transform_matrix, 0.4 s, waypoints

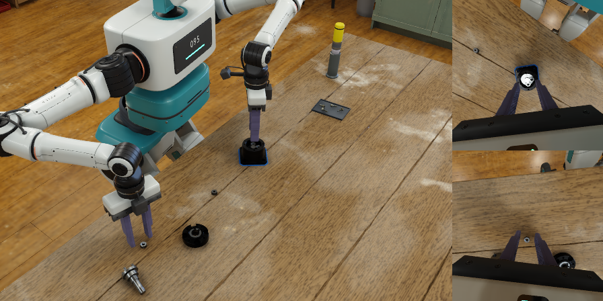R 261 -468 24, 1 0 -100, 39 92 0, 39. L 358 -22 96, 0 0 -100, -51 86 0, 44. Base. Camera 850 -1059 982, -38 67 -64, 87 49 0
right matrix: -0.920 0.392 0.005 0.261 0.392 0.920 -0.001 -0.468 -0.005 0.001 -1.000 0.024; gripper: 0.039
left matrix: -0.860 -0.510 0.003 0.358 -0.510 0.860 -0.001 -0.022 -0.002 -0.002 -1.000 0.096; gripper: 0.044
base: 0.000 0.000 0.000

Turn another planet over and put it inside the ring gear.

right matrix: -0.921 0.389 0.004 0.261 0.389 0.921 0.000 -0.468 -0.004 0.002 -1.000 0.017; gripper: 0.034
